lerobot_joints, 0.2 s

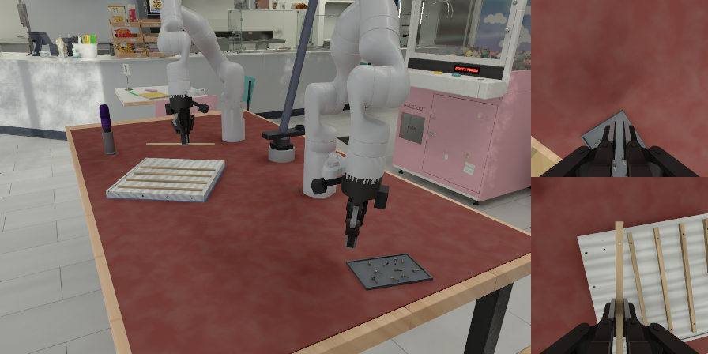R joints 5 37 -51 112 35 43 61, 358 -41 118, -1 12 -99, 70 71 8, 8. L joints -78 35 -16 108 10 42 103, 233 695 77, 1 -9 -100, -72 -69 6, 9. Camera 730 1251 489, -44 -82 -36, -88 47 0
{"right_j1.pos": 5.1, "right_j2.pos": 37.2, "right_j3.pos": -51.2, "right_j4.pos": 111.6, "right_j5.pos": 34.9, "right_j6.pos": 43.3, "right_j7.pos": 60.9, "right_grip.pos": 9, "left_j1.pos": -77.5, "left_j2.pos": 35.4, "left_j3.pos": -15.6, "left_j4.pos": 108.1, "left_j5.pos": 9.9, "left_j6.pos": 42.3, "left_j7.pos": 103.1, "left_grip.pos": 11}

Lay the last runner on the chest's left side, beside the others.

{"right_j1.pos": 12.0, "right_j2.pos": 41.2, "right_j3.pos": -47.5, "right_j4.pos": 110.3, "right_j5.pos": 40.9, "right_j6.pos": 46.1, "right_j7.pos": 62.5, "right_grip.pos": 0, "left_j1.pos": -79.7, "left_j2.pos": 37.1, "left_j3.pos": -13.9, "left_j4.pos": 108.0, "left_j5.pos": 13.3, "left_j6.pos": 36.8, "left_j7.pos": 106.0, "left_grip.pos": 11}
